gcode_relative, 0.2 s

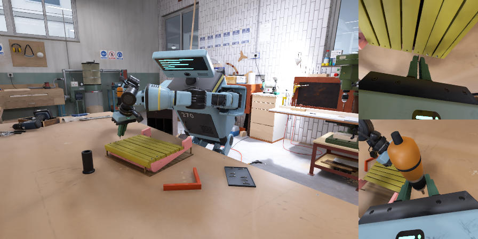R 516 -243 985, 75 35 -56, 42 -91 0, 35. L 629 -106 863, 0 -40 -91, 100 -6 3, 6. Base. Camera 1240 719 1153, -78 -59 -22, -60 80 0

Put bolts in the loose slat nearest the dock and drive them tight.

T1 G91 G1 X0.0 Y0.0 Z0.0 A0.0 B0.0 C0.0 S0.0
T2 G91 G1 X0.1 Y-0.2 Z-2.4 A0.0 B0.0 C0.0 S0.0
